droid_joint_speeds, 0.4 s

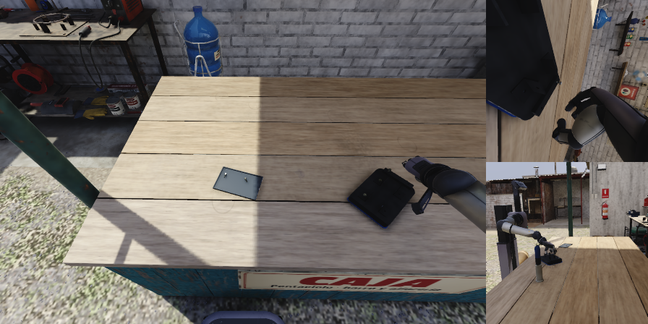R joints 113 90 52 92 -134 -31 -3, 508 -534 75, 22 -65 -72, 95 32 0, 9, tips 15 24 91, 15 55 91, 5 36 62, -9 34 56. Torso joints 684. Base. Head 0 50. Camera 127 -3 593, 64 0 -77, 0 -100 0

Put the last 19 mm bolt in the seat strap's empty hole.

[-0.06, -0.46, 0.01, -0.37, 0.29, -0.67, 1.04, 0.89, 0.000, 0.000, 0.000, 0.000, 0.000, 0.000, 0.000, 0.000, 0.000, 0.000, 0.000, 0.000, 0.000, 0.000, 0.000, 0.000, 0.00, 0.00]
